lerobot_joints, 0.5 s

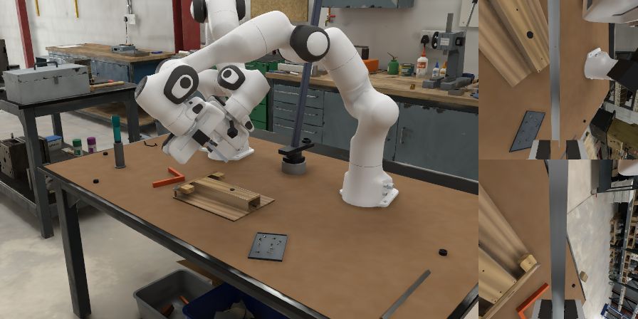R joints 13 4 40 136 -66 52 35, 445 -12 230, 65 -29 -70, 64 -28 72, 10. L joints 35 35 -10 79 6 111 89, 544 104 257, -65 28 -70, -64 30 71, 14. Camera 1456 1134 686, -67 -67 -33, -70 71 -1
{"right_j1.pos": 12.6, "right_j2.pos": 3.8, "right_j3.pos": 40.2, "right_j4.pos": 135.9, "right_j5.pos": -66.4, "right_j6.pos": 52.3, "right_j7.pos": 34.6, "right_grip.pos": 13, "left_j1.pos": 34.6, "left_j2.pos": 35.1, "left_j3.pos": -10.3, "left_j4.pos": 79.4, "left_j5.pos": 6.4, "left_j6.pos": 111.3, "left_j7.pos": 88.8, "left_grip.pos": 18}

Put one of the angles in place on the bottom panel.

{"right_j1.pos": 8.7, "right_j2.pos": 1.8, "right_j3.pos": 38.6, "right_j4.pos": 143.2, "right_j5.pos": -50.4, "right_j6.pos": 35.4, "right_j7.pos": 12.0, "right_grip.pos": 9, "left_j1.pos": 34.4, "left_j2.pos": 34.2, "left_j3.pos": -10.5, "left_j4.pos": 80.8, "left_j5.pos": 6.3, "left_j6.pos": 110.2, "left_j7.pos": 88.3, "left_grip.pos": 30}
